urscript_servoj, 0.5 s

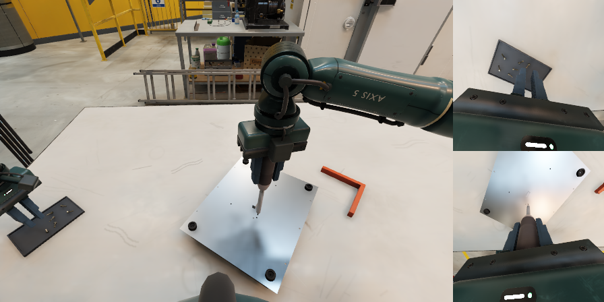R joints 91 32 -80 110 -85 100 68, 399 -90 207, 0 0 -100, 19 -98 0, 30. L joints 81 80 -94 97 -90 77 -92, 407 453 66, -1 -5 -100, -94 33 -1, 13. Torso joints 340. Base. Camera 114 -3 517, 76 -3 -65, -3 -100 0
servoj([1.5863, 0.5590, -1.3940, 1.9280, -1.4897, 1.7368, 1.1895]) # right
rq_move(185) # right
servoj([1.4083, 1.3909, -1.6394, 1.6853, -1.5759, 1.3459, -1.6135]) # left
rq_move(226) # left
set_torso([0.340])
set_base([0.000, 0.000, 0.0000])

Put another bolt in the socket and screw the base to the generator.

servoj([1.5825, 0.5582, -1.3964, 1.9293, -1.4960, 1.7324, 1.1907]) # right
rq_move(252) # right
servoj([1.3809, 1.3724, -1.6530, 1.6561, -1.6315, 1.3060, -1.6274]) # left
